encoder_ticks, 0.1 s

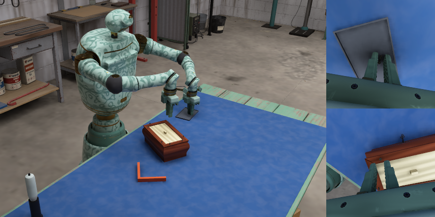R joints 100 23 -91 84 124 -108 35, 553 -98 154, 0 0 -100, 87 -49 0, 16. L joints 76 42 -82 95 101 -98 -27, 511 219 17, 0 0 -100, 94 -35 0, 13. Torso joints 258. Base. Camera 1489 -1600 1087, -49 75 -45, 83 55 2
3184,2308,1018,3002,3453,818,2449,16,2913,2529,1111,3133,3195,928,1737,13,258,0,0,2048

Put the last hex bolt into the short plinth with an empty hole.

3184,2308,1018,3002,3453,818,2449,16,2912,2533,1113,3125,3195,930,1726,13,258,0,0,2048
